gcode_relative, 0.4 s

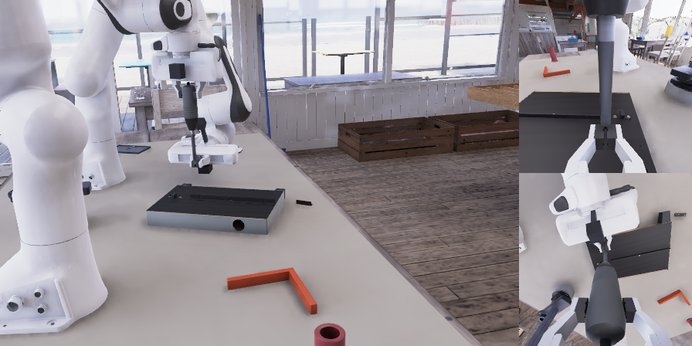R 341 69 305, 2 2 -100, 77 -64 0, 38. L 346 79 112, -42 -90 -11, -91 42 0, 3. Camera 260 -1189 486, 19 93 -31, 98 -21 -4

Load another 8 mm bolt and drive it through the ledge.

T1 G91 G1 X0.2 Y0.2 Z4.9 A0.0 B0.2 C6.1 S0.0
T2 G91 G1 X0.0 Y0.0 Z0.0 A0.0 B0.0 C0.0 S4.3
